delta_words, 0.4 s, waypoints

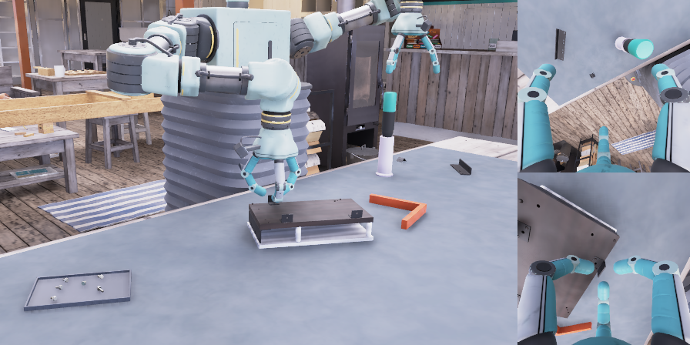R 33 331 1020, -2 100 4, -18 -4 98, 31, tips 0 -24 133, 20 12 133, -20 12 133. L 419 94 1486, 0 100 0, -74 0 -68, 142, tips 0 82 147, 71 -41 147, -71 -41 147. Base. Camera 389, 0 26 96, 100 -1 0

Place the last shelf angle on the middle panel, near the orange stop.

R up 7 open 1t500500500i500500500m500500500 L right 0 tipaway 0
